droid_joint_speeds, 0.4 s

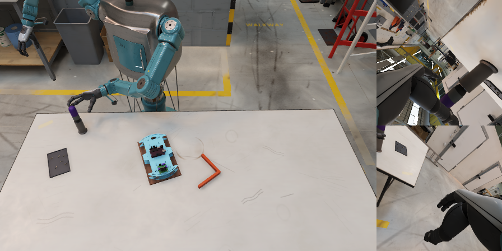R joints -1 143 -55 115 66 22 50, 347 -553 237, 2 -8 -100, 100 6 2, 68, tips 15 5 125, 21 88 126, 4 88 125. L joints 68 5 -115 93 -40 -76 22, 502 -84 136, 99 16 0, -16 99 0, 96, tips 15 12 123, 21 -104 125, 4 -106 125. Torso joints 295. Base. Camera 1075 877 1148, -56 -31 -77, -48 88 -1

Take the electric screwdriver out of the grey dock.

[0.00, 0.00, 0.00, 0.00, 0.00, 0.00, 0.00, 0.29, 0.000, 0.000, 0.000, 0.000, 0.000, 0.000, 0.000, 0.000, 0.000, 0.06, 0.04, 0.06, -0.18, 0.00, 0.23, 0.11, 0.00, 0.000, 0.000, 0.000, 0.000, 0.000, 0.000, 0.000, 0.000, 0.000, 0.000, 0.000, 0.000, 0.000]
